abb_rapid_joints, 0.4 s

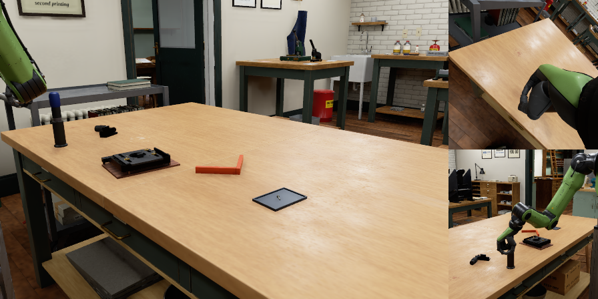R joints 10 25 105 -108 73, 455 -357 134, -4 18 -98, 24 -95 -19, 0, tips 18 41 106, 19 53 108, 7 44 70, -10 41 63. Torso joints 768. Base. Camera -1086 13 389, 71 -64 -29, -67 -74 -1
MoveAbsJ [10.2,25.5,105.3,-108.0,72.8], vmax, fine, tool0;
g_MoveTo 0.0;
Set_thumb [17.6,40.7,106.1];
Set_index [18.9,53.4,107.6];
Set_middle [6.6,43.6,70.4];
Set_ring [-9.8,40.8,63.4];
Set_torso [768.2];
Set_base [0.0,0.0,0.0];

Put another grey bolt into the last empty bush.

MoveAbsJ [-1.0,23.8,110.8,-110.6,76.7], vmax, fine, tool0;
Set_thumb [18.0,41.5,105.8];
Set_index [19.0,52.4,106.4];
Set_middle [6.6,43.7,70.7];
Set_ring [-9.8,40.8,63.5];
Set_base [0.1,0.0,0.0];
